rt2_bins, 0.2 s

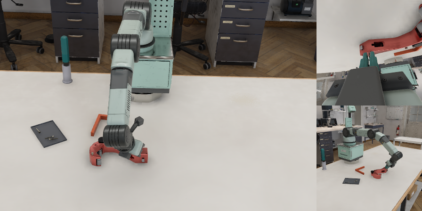R 514 -23 65, -58 29 -76, -45 -89 0, 8. Camera 1730 -38 1091, -83 6 -56, 4 100 5

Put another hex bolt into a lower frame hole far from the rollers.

0 128 128 125 128 128 128 240
